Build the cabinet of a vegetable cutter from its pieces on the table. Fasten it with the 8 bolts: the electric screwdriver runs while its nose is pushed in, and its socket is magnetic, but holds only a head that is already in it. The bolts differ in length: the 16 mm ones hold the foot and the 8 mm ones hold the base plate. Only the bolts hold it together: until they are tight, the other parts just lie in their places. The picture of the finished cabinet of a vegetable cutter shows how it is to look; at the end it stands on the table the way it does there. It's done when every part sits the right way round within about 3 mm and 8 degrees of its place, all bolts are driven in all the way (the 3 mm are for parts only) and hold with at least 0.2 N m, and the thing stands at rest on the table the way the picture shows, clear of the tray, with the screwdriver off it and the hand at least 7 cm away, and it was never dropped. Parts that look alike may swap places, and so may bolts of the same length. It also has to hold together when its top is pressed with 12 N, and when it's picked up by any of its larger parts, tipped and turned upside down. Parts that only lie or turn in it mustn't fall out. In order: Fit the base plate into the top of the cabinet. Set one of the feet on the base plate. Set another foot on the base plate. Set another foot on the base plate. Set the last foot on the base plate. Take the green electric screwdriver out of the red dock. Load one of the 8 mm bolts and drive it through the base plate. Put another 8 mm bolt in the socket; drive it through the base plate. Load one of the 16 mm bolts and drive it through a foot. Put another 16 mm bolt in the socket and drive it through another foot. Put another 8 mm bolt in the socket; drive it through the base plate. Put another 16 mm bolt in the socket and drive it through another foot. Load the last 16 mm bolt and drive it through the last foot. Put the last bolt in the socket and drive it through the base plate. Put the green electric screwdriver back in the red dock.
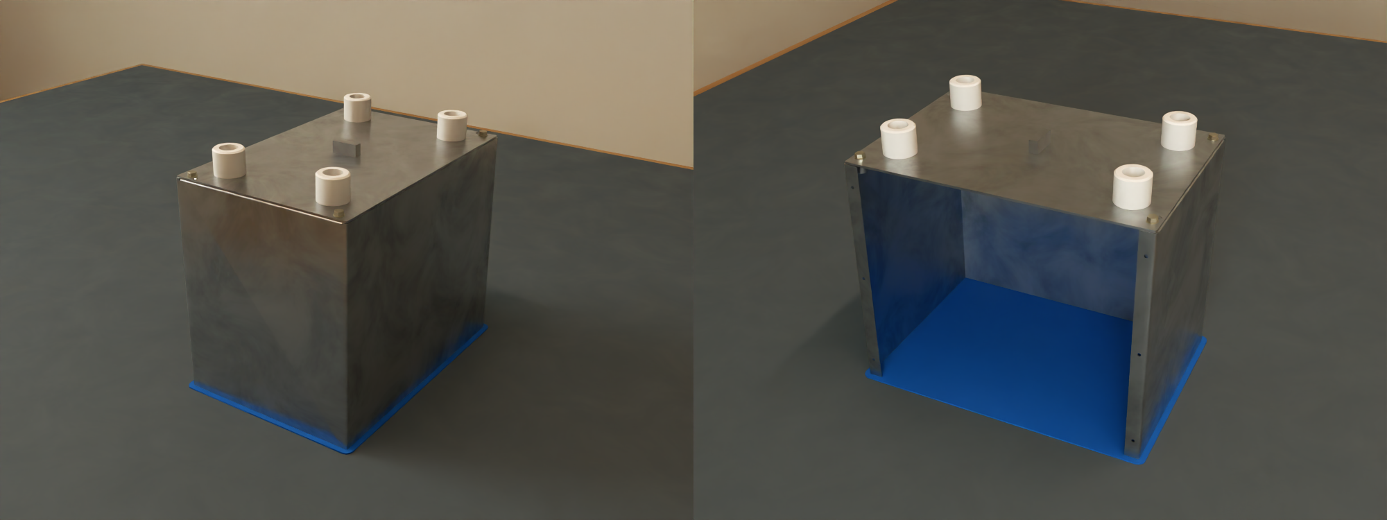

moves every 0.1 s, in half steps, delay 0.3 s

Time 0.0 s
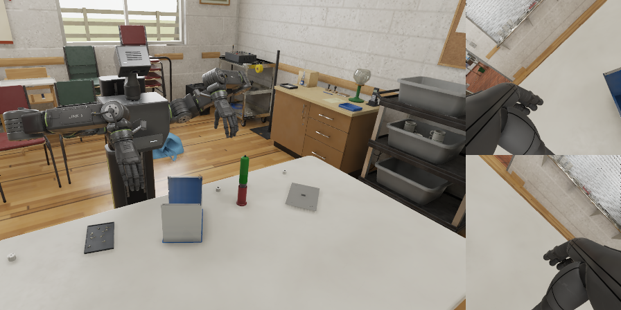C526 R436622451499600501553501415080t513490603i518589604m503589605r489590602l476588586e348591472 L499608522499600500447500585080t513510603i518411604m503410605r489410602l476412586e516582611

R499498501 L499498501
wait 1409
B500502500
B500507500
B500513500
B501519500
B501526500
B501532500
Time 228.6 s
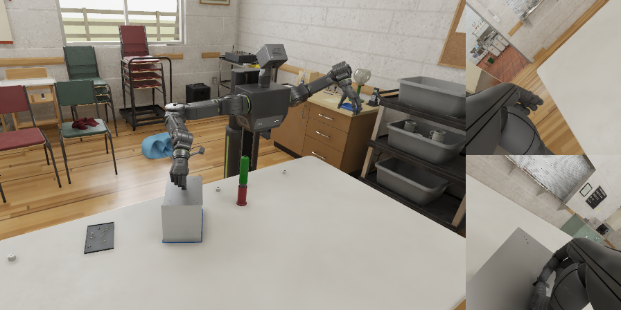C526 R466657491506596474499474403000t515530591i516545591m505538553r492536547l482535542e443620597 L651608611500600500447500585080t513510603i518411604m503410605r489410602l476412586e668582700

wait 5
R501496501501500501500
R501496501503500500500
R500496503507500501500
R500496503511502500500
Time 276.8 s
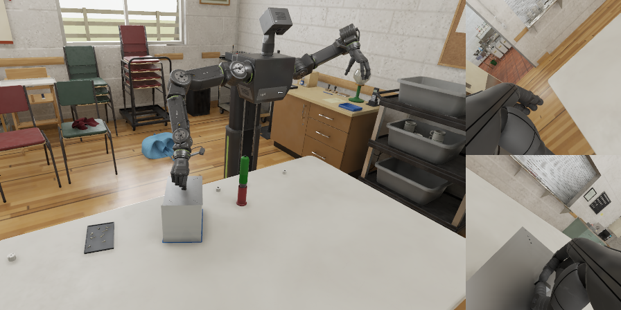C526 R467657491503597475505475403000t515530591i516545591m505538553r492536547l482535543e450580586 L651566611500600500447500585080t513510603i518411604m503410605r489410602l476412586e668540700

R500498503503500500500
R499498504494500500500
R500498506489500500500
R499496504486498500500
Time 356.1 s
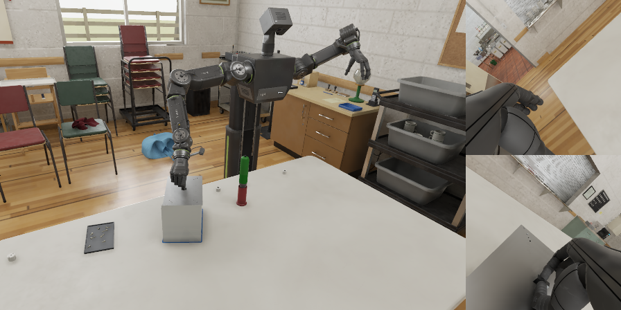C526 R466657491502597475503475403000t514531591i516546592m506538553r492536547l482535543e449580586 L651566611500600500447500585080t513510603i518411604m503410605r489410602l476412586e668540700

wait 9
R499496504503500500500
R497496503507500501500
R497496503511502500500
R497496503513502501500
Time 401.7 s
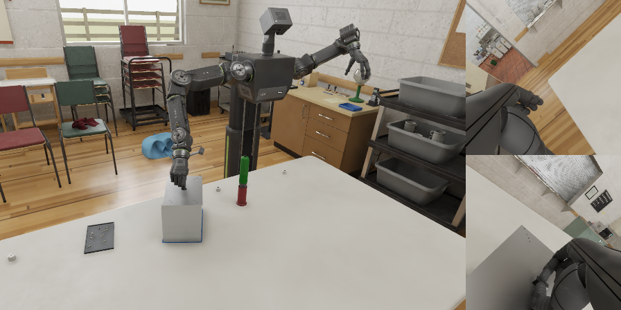C526 R466657491502597477505477403000t515530591i516545592m506537553r492536547l482535542e450580586 L651566611500600500447500585080t513510603i518411604m503410605r489410602l476412586e668540700

R499500501506500500500t502517488
R499500501499500499500
R499500501490500499500
R499498501487500499500
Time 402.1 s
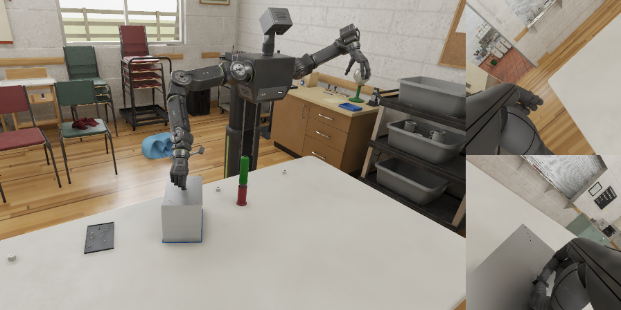C526 R466657491501598481505481402000t515530591i516545592m506537553r492536547l482535542e450581586 L652566611500600500447500585080t513510603i518411604m503410605r489410602l476412586e668540700

R499498501487500499500
R499498501490500499500
hold
hold
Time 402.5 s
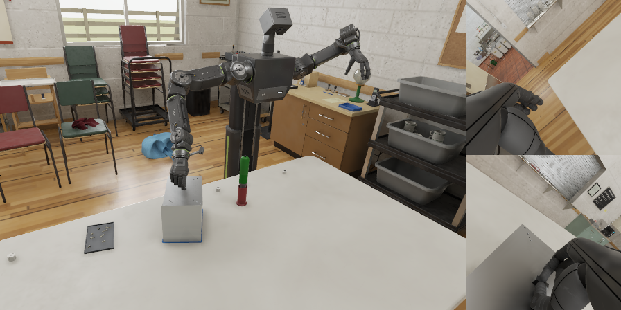C526 R466657491502598479504479402000t515530591i516545592m506537553r492536547l482535542e450581586 L652566611500600500447500585080t513510603i518411604m503410605r489410602l476412586e668540700

hold
hold
hold
hold
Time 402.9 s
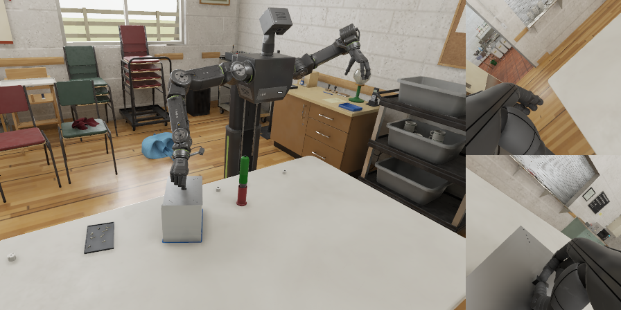C526 R466657491502597475504474403000t515530591i516545592m506537553r492536547l482535542e450580586 L652566611500600500447500585080t513510603i518411604m503410605r489410602l476412586e668540700

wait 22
Ri503487490
hold
hold
hold
hold
R499498501503500500500
R497498500507500501500
R499500501513500501500
R500500500513500501500
hold
R499500501500500500500
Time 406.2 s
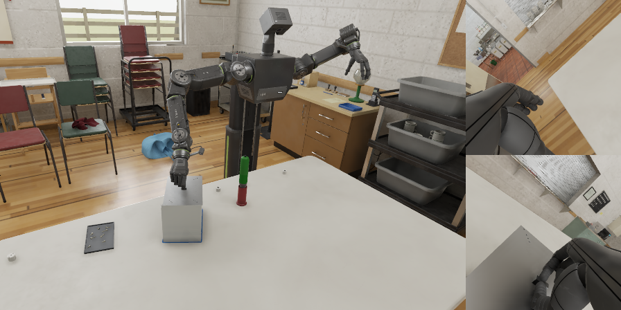C526 R466657491502597476504476403000t515530591i516545592m506537553r492536547l482535542e450580586 L652566611500600500447500585080t513510603i518411604m503410605r489410602l476412586e668540700

R499498501492500500500
R500498503487500499500
R500496503487500499500
R500496503
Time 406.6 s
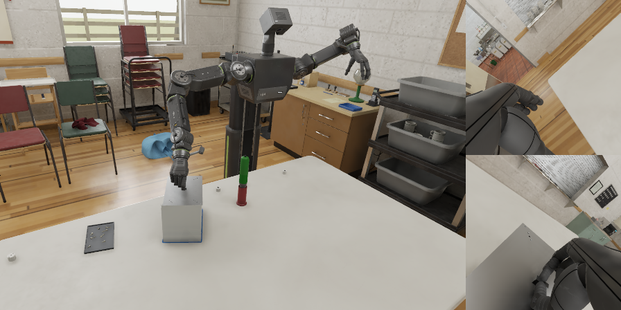C526 R466657491501598481504481402000t515530591i516545591m506537553r492536547l482535542e450581586 L651566611500600500447500585080t513510603i518411604m503410605r489410602l476412586e668540700

R500496503493498499500
hold
hold
hold
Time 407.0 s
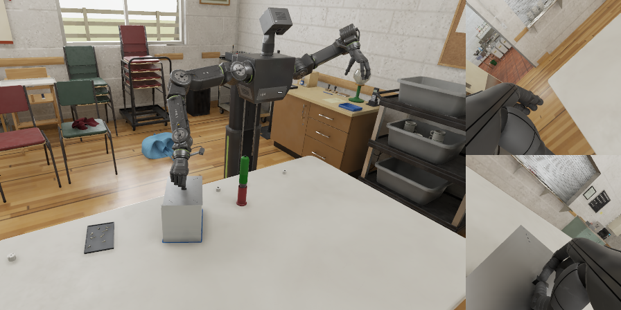C526 R466657491502597475504475403000t515530591i516545592m506537553r492536547l482535542e450580586 L651566611500600500447500585080t513510603i518411604m503410605r489410602l476412586e668540700

R500496503500500500500
hold
hold
hold
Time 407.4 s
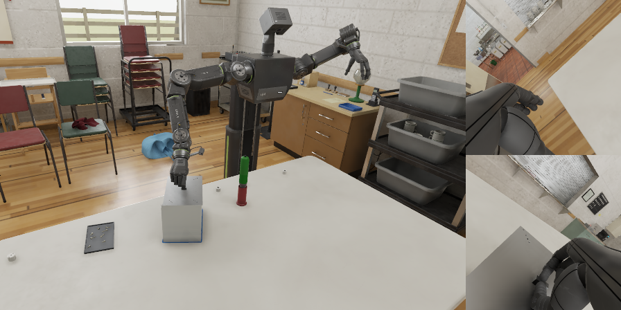C526 R466657491502596474504474404000t515530591i516545592m506537553r492536547l482535542e450580586 L651566611500600500447500585080t513510603i518411604m503410605r489410602l476412586e668540700

hold
hold
hold
Rt502517489
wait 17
R499496501501500499500
R499498501503500500500i503486490
R497498500509500503500
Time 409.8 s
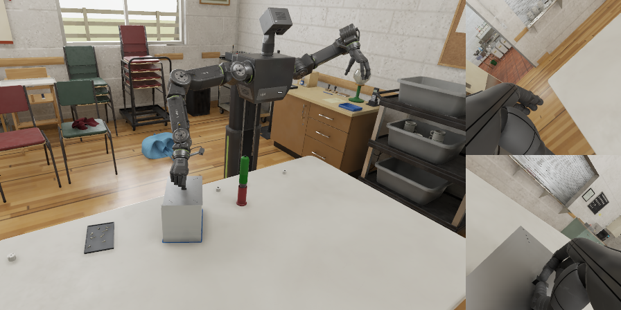C526 R466657491502597474504474404000t515530591i516545592m506537553r492536547l482535542e450580586 L651566611500600500447500585080t513510603i518411604m503410605r489410602l476412586e668540700

R500500500513500501500
R500500500513500501500
hold
R499500501499500499500
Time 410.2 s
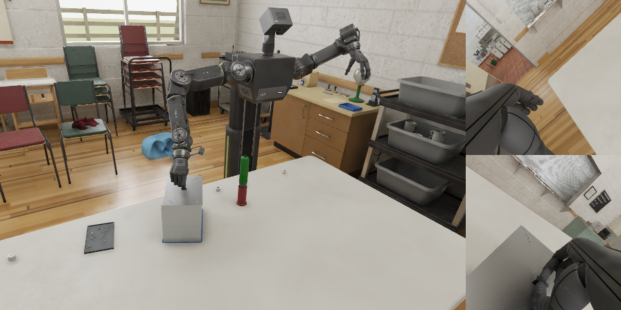C526 R466657491502597477504477403000t515530591i516545592m506537553r492536547l482535542e450580586 L652566611500600500447500585080t513510603i518411604m503410605r489410602l476412586e668540700

R499498501497500500500
hold
hold
hold
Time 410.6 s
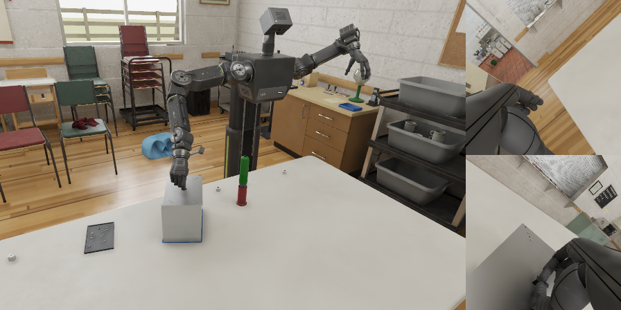C526 R466657491502598481504480402000t515530591i516545592m506537553r492536547l482535542e450581586 L652566611500600500447500585080t513510603i518411604m503410605r489410602l476412586e668540700

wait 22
R499498501500500500500
R499498501501500499500
R499500501503500500500
R500500503504500499500
hold
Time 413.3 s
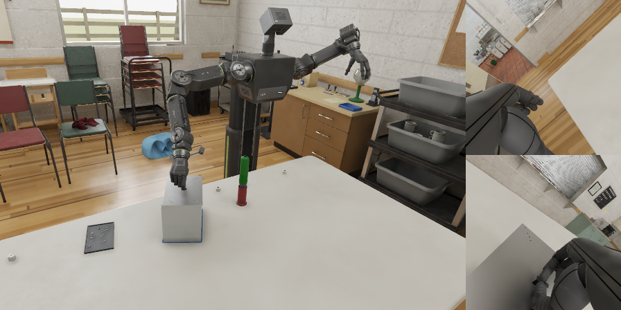C526 R466657491501598480504480402000t515530591i516545592m506537553r492536547l482535542e450581586 L652566611500600500447500585080t513510603i518411604m503410605r489410602l476412586e668540700

R499498501497500500500
R500496503500500500500
hold
hold
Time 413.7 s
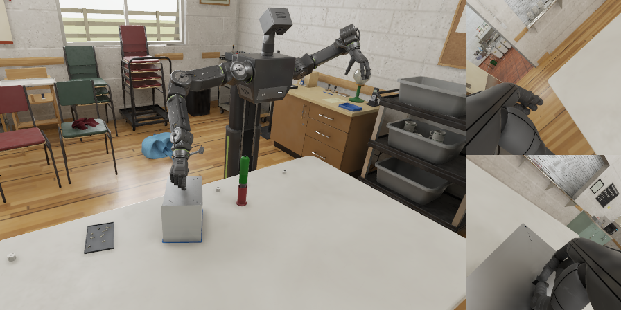C526 R466657491502598482504482402000t515530591i516545592m506537553r492536547l482535542e450581586 L651566611500600500447500585080t513510603i518411604m503410605r489410602l476412586e668540700

hold
hold
hold
hold
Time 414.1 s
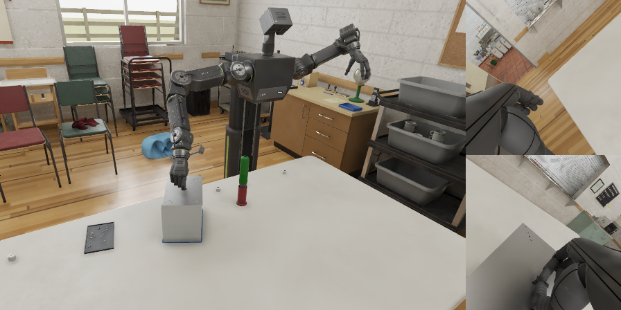C526 R466657491502598483504483402000t515530591i516545592m506537553r492536547l482535542e450581586 L651566611500600500447500585080t513510603i518411604m503410605r489410602l476412586e668540700

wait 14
Ri503486489
hold
hold
hold
hold
hold
hold
R500498503
hold
R500500503501500501500
hold
R500500503497500500500
R499500501492500500500
R499498501489500500500
R500496503503500500500t502516490
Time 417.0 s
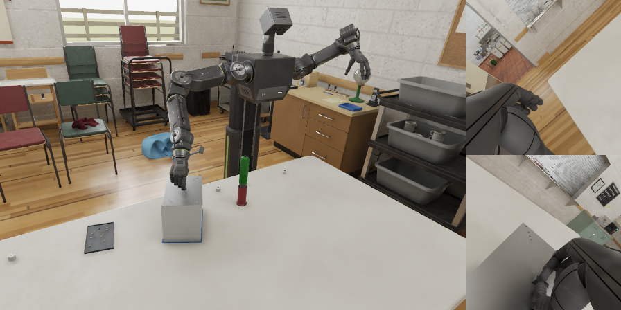C526 R466657491501599483504483402000t515530591i516545592m506537553r492536547l482535542e450581586 L651566611500600500447500585080t513510603i518411604m503410605r489410602l476412586e668540700

R500496503506500500500
hold
hold
hold
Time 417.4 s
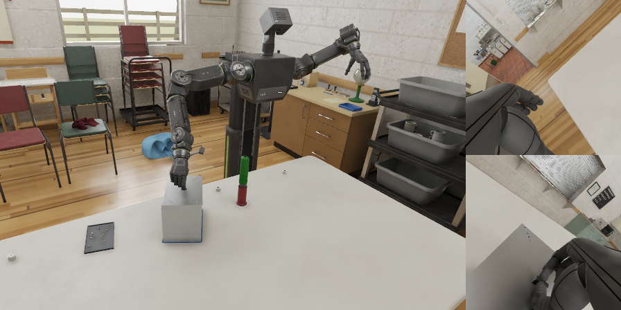C526 R466657491501598481503481402000t515530591i516545592m506537553r492536547l482535542e450581586 L652566611500600500447500585080t513510603i518411604m503410605r489410602l476412586e668540700

hold
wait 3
R500496503503500500500
R500496503506500500500
R499498501508502500500
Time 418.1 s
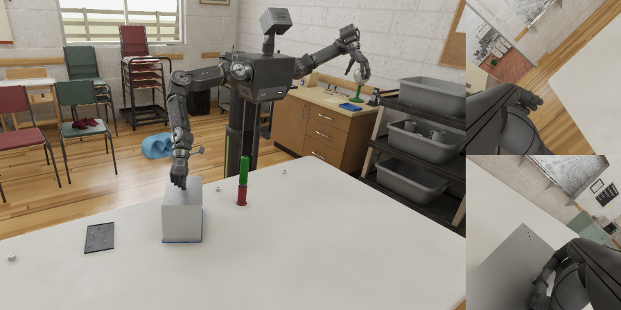C526 R466657491501598483504483402000t515530591i516545592m506537553r492536547l482535542e450581586 L651566611500600500447500585080t513510603i518411604m503410605r489410602l476412586e668540700

R497498503511502500500
R497498503513502501500
R497500503516502501500
R497500503516502501500
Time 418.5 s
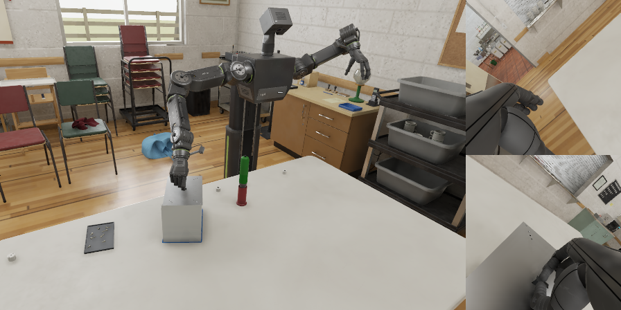C526 R466657491501599486503486401000t515530591i516545591m506537553r492536547l482535542e450581585 L651566611500600500447500585080t513510603i518411604m503410605r489410602l476412586e668540700

R496500504516502501500
R497500506514502500500
R497500506511502500500
Ri503486490
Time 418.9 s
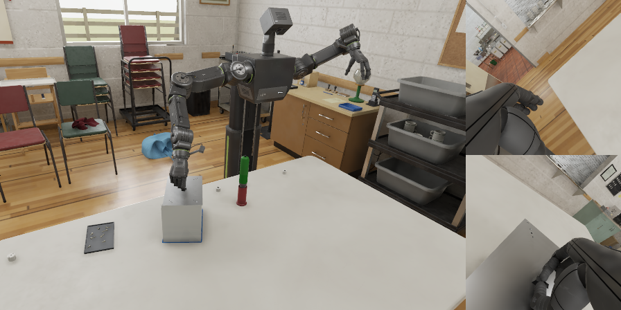C526 R466657491500600494502494400000t515530591i516545591m506537553r492536547l482535542e452582584 L652566611500600500447500585080t513510603i518411604m503410605r489410602l476412586e668540700

hold
hold
Rt503516490i503486490
hold
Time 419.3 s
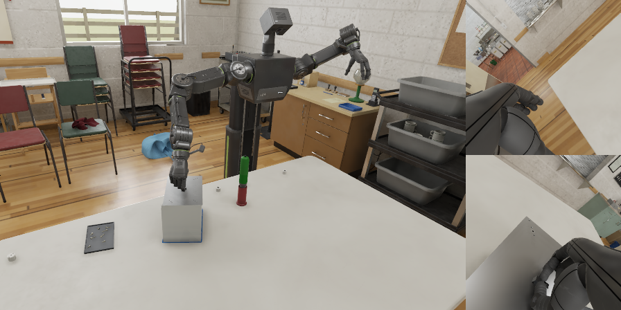C526 R466657491501600500501500400000t515531591i516545591m506537553r492536547l482535542e453583583 L652566611500600500447500585080t513510603i518411604m503410605r489410602l476412586e668540700

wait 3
R497502506t502511494i502490494
Rt500503499i500497499
Rt500499500i500501500
Rt500498500i500501500
Rt500497500i500502500
Rt500497500i500502500
Rt500495500i499507500m500499502r500500501l500499501
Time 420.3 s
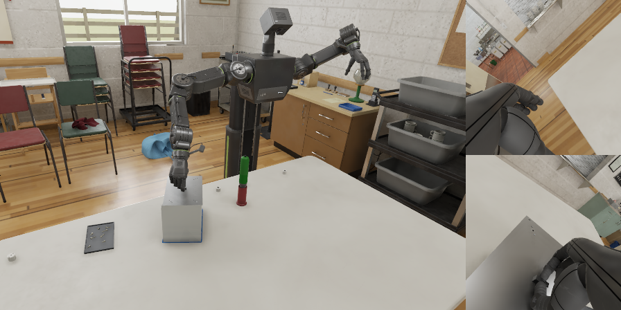C526 R466657492501600500501500400000t515531591i516546592m506537553r492536547l482535542e453584583 L652566611500600500447500585080t513510603i518411604m503410605r489410602l476412586e668540700

Rm500500505r500497503l500499502
Rt500498500m500499506r500498505l500498505
Ri500501500m500499506r500499503l500499504
Rm500500504r500500502
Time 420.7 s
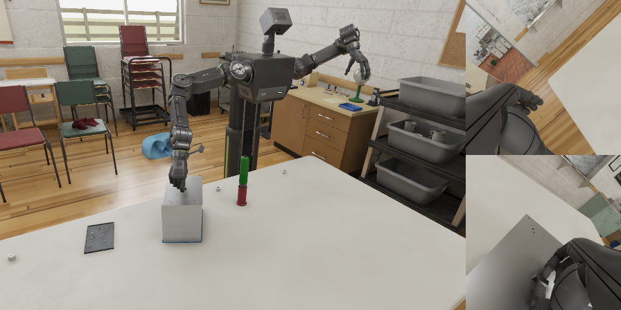C526 R465658492500600501501501400005t515526591i515551592m506537554r492536547l482535543e453584583 L651566611500600500447500585080t513510603i518411604m503410605r489410602l476412586e668540700

Rm500500503r500500502l500500501
Rl500500501
R500496503
R499494501r500500503l501500503
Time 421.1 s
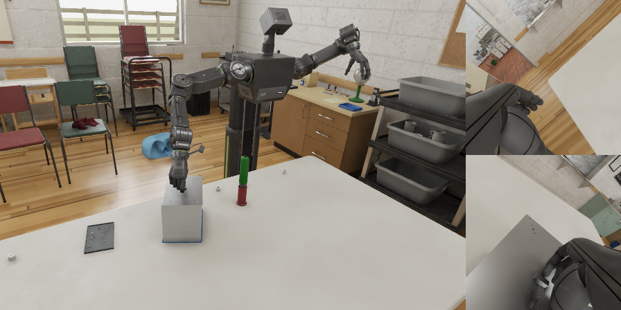C526 R465658492500600501501501400007t514525591i515554592m506536561r492534552l482533547e453584583 L651566611500600500447500585080t513510603i518411604m503410605r489410602l476412586e668540700

R499488501
R499480501
R500470503
R500466503
R501470501
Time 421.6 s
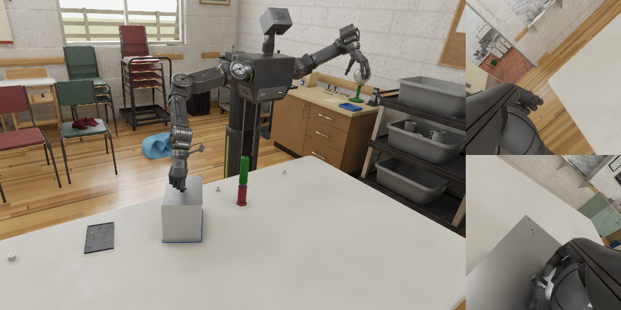C526 R465657492501600501501501400007t514525591i515554592m506536562r492534555l482533550e453584583 L651566611500600500447500585080t513510603i518411604m503410605r489410602l476412586e668540700

R503478503
hold
hold
hold
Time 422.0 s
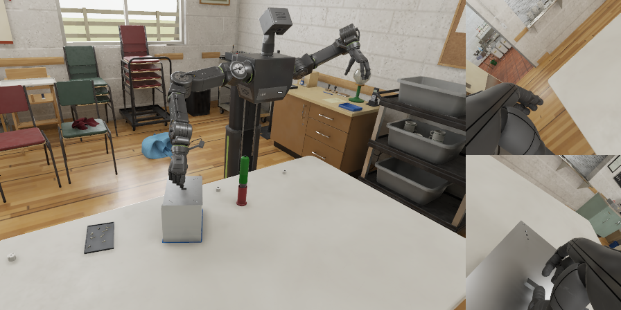C526 R465653492500600500501500400007t514525591i515554592m506536562r492534556l482533550e452581584 L651566611500600500447500585080t513510603i518411604m503410605r489410602l476412586e668540700

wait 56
R500498503500498500500
R500502503500496500500
R503510503500492500500
R504522504500490500500
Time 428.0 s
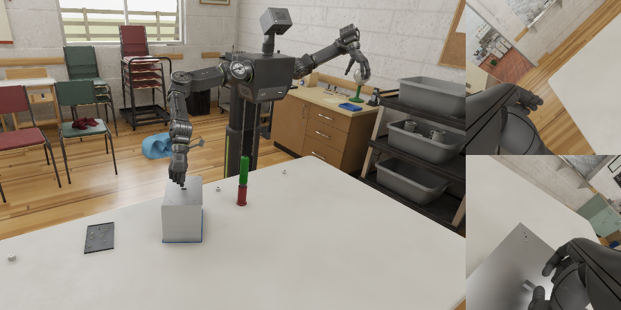C526 R465652492501600501501501400007t514525591i515554592m506536562r492534556l482533550e451581584 L651566611500600500447500585080t513510603i518411604m503410605r489410602l476412586e668540700

R507528504499488501500
R504526504
R503520503500494500500
R500514503
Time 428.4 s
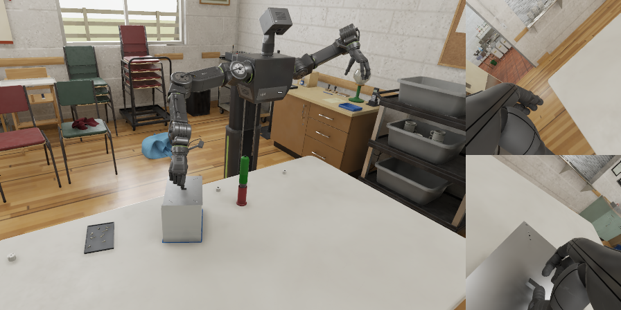C526 R466654492500600501505501400007t514525591i515554592m506536562r492534556l482533550e452582584 L651566611500600500447500585080t513510603i518411604m503410605r489410602l476412586e668540700

R501510501
R501506501
hold
R501502504
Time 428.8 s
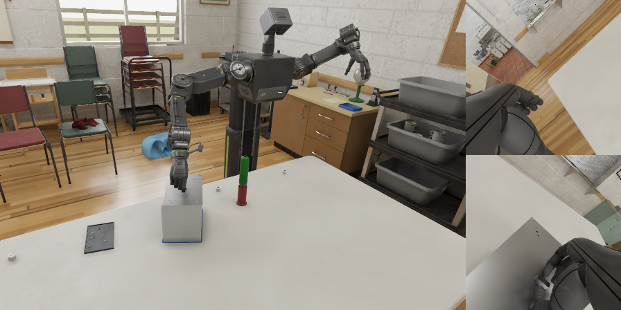C526 R466657492500600501509501400007t514525591i515554592m506536562r492534556l482533550e453584583 L651566611500600500447500585080t513510603i518411604m503410605r489410602l476412586e668540700

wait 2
Ri499501501
hold
Rt500499500
hold
Rt500501500i500499501
Rt500504500i500496501
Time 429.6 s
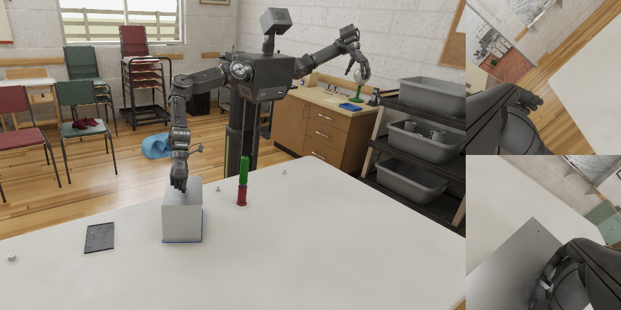C526 R466658492500600501509501400007t514525590i515554591m506536562r492534556l482533550e453584583 L651566611500600500447500585080t513510603i518411604m503410605r489410602l476412586e668540700

hold
R500504503i500496500
Rt500502500i500496500
Rt500502500i500496501
Rt500502500i500496501
Rt500503501i500501501
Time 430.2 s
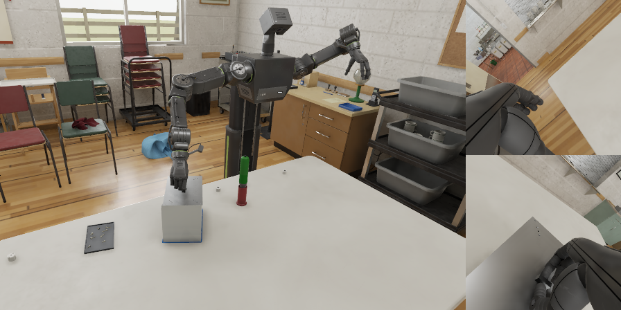C526 R466658492500600501509501400001t514529590i515549591m506536562r492534556l482533550e453584583 L651566611500600500447500585080t513510603i518411604m503410605r489410602l476412586e668540700

Rt500504500
R501504504t500502499i500498499
Rt501507495i502491495m500500498r500500498l500500498
Rt502512492i503485491m500500497
Rt502514491i503484490r500500497
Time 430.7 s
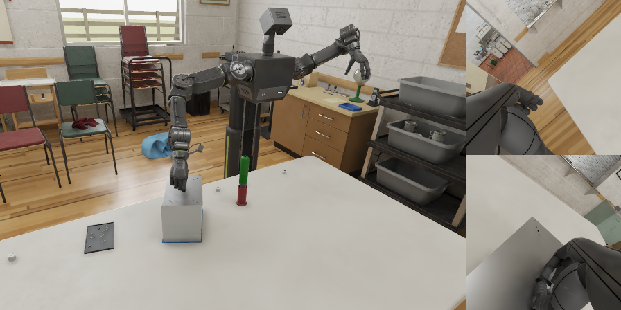C526 R466658492500600501509501400000t514532591i516548591m506536562r492534556l482533550e453584583 L652566611500600500447500585080t513510603i518411604m503410605r489410602l476412586e668540700

Ri502485491m500500497l501500498
Rm500500497r500500498
Rt503514491r500500498l500500498
Rm500500497r500500498l500500498
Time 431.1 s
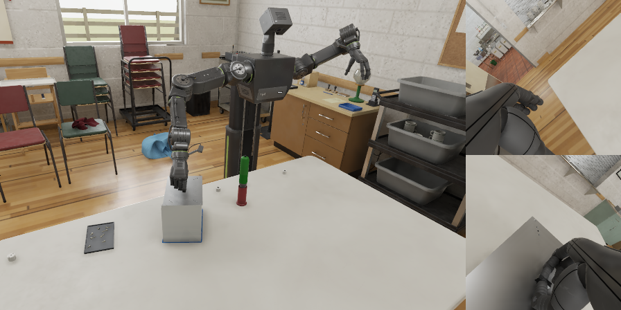C526 R466658492500600501509501400000t514532590i516546591m506536559r492534554l482533549e453584583 L651566611500600500447500585080t513510603i518411604m503410605r489410602l476412586e668540700

Rr500500498
Rm500500497r500500498l500500498
Rr500500498
Rm500501498r500501498l500501498
hold
Rm500501499
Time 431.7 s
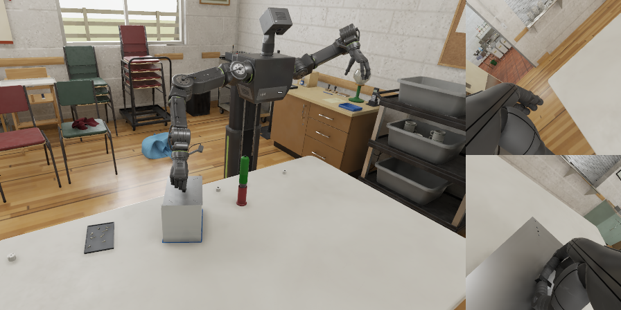C526 R466658492500600500509500400000t514532590i516546591m506536555r492534550l482533546e453584583 L651566611500600500447500585080t513510603i518411604m503410605r489410602l476412586e668540700

Rr499501499l500501499
hold
hold
Rr500501499
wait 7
R501502504499500501500
R501502504496500501500
R500500503490500502500
R500498503486500500500
R499498504482502499500
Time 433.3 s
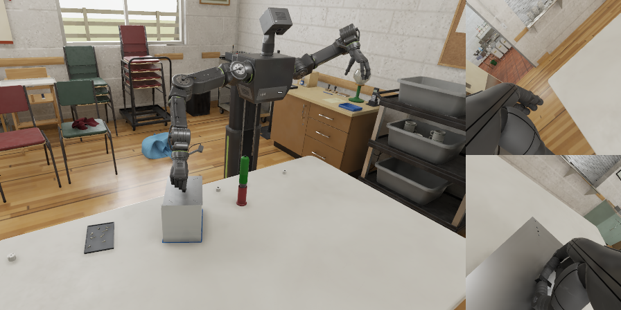C526 R466658492500600500509500400000t514532590i516546591m506538552r492536547l482535543e453584583 L651566611500600500447500585080t513510603i518411604m503410605r489410602l476412586e668540700

R499496504480500497500
R499494504480500497500
R500494506483500497500
R500494506484500499500
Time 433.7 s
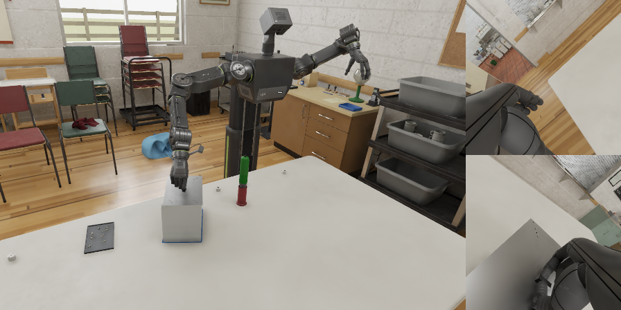C526 R466658492500600493509493401000t514531590i516546591m506538552r492536547l482535543e452583584 L651566611500600500447500585080t513510603i518411604m503410605r489410602l476412586e668540700

hold
R500498503503500500500
hold
hold
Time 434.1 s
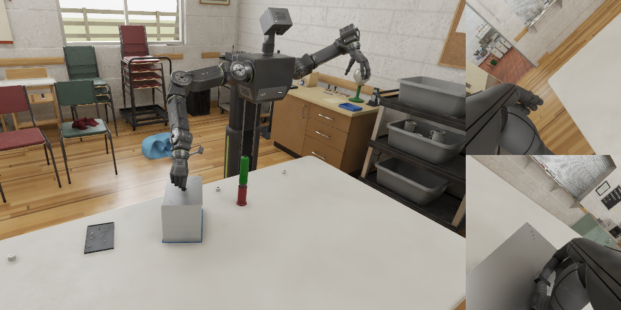C526 R466658492501599483508483402000t515531590i516546592m506538552r492536547l482535543e450581586 L651566611500600500447500585080t513510603i518411604m503410605r489410602l476412586e668540700

hold
hold
Ri503486489
hold
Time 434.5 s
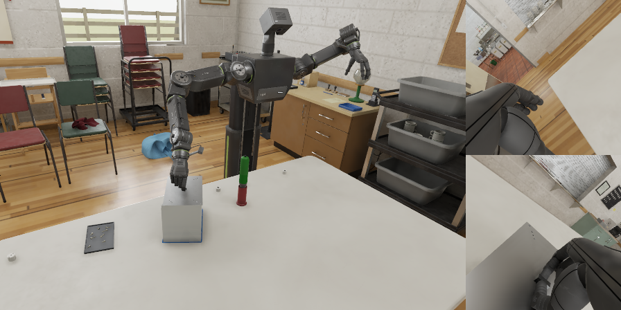C526 R466658492501599485508485402000t515531590i516546592m506538552r492536547l482535543e450581585 L652566611500600500447500585080t513510603i518411604m503410605r489410602l476412586e668540700

hold
hold
Ri503485489
hold
hold
hold
hold
hold
Ri503485488
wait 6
Rt502514492
hold
Ri503485488
hold
hold
R500496503
hold
R500496503494500500500
R500494503490500499500
R500494503486500500500
R500492503487500499500
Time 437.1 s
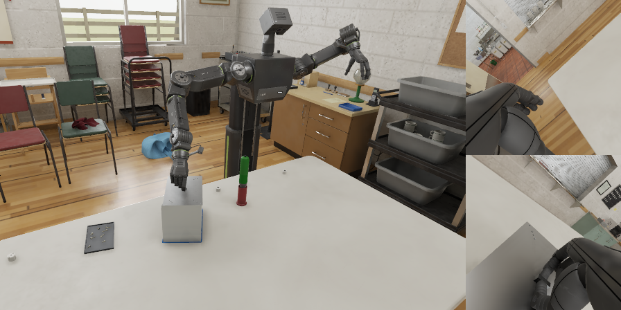C526 R466658492501599485508485401000t515531590i516546592m506538552r492536547l482535543e450581585 L651566611500600500447500585080t513510603i518411604m503410605r489410602l476412586e668540700

hold
R500498503500500500500
hold
hold
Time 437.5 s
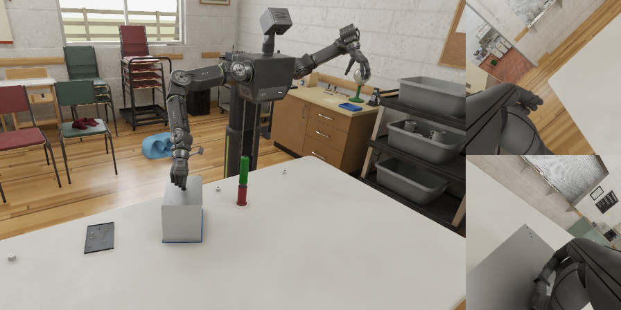C526 R466658491501598479508479403000t515531590i516546592m506538552r492536547l482535543e450581586 L651566611500600500447500585080t513510603i518411604m503410605r489410602l476412586e668540700

hold
hold
hold
hold
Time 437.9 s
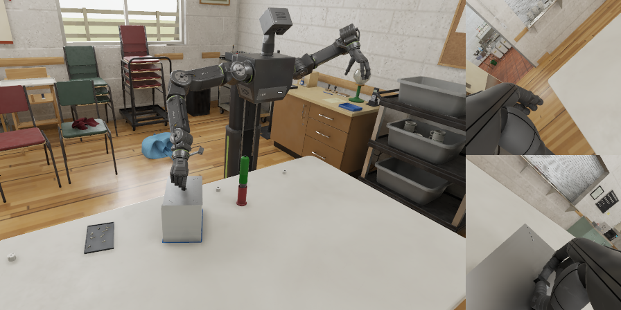C526 R466658491501598480508480402000t515531590i516546592m506538552r492536547l482535543e450581586 L651566611500600500447500585080t513510603i518411604m503410605r489410602l476412586e668540700

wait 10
Ri504485487
hold
hold
hold
hold
hold
Ri504485487
hold
Rt502514492
hold
R500498503500500500500
R500498503503500500500
hold
R500496503
hold
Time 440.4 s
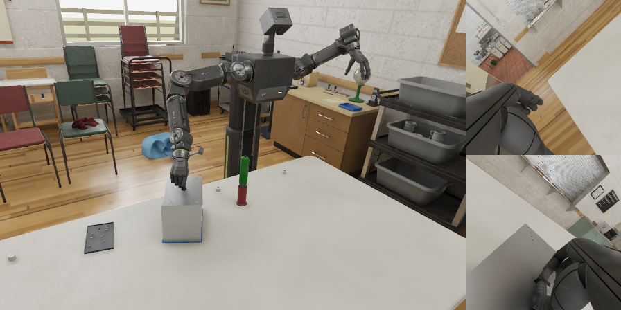C526 R466658491501598480508480402000t515531590i516546592m506538552r492536547l482535543e450581586 L651566611500600500447500585080t513510603i518411604m503410605r489410602l476412586e668540700

R499494501493500499500
R500494503487500499500
R499492504486500497500
R500498503500500500500
